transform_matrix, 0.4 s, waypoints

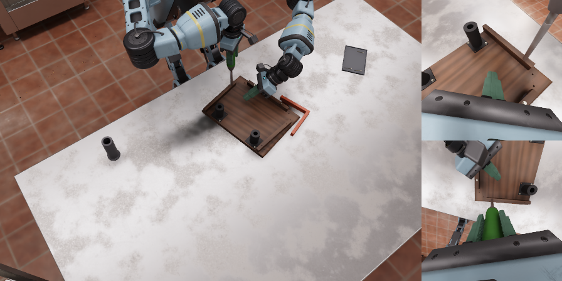R 439 -94 956, 6 4 -100, 49 -87 -1, 33. L 531 -83 806, -27 -67 -69, -78 57 -25, 0. Base. Camera 1117 -696 1961, -39 29 -88, 59 81 1
right matrix: 0.868 0.494 0.059 0.439 0.492 -0.870 0.040 -0.094 0.071 -0.005 -0.997 0.956; gripper: 0.033
left matrix: -0.566 -0.780 -0.268 0.531 -0.470 0.572 -0.673 -0.083 0.678 -0.254 -0.690 0.806; gripper: 0.000
base: 0.000 0.000 0.000

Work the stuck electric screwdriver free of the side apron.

right matrix: 0.868 0.495 0.044 0.437 0.494 -0.869 0.031 -0.094 0.053 -0.005 -0.999 0.955; gripper: 0.023
left matrix: -0.538 -0.809 -0.239 0.542 -0.519 0.541 -0.662 -0.091 0.664 -0.232 -0.711 0.797
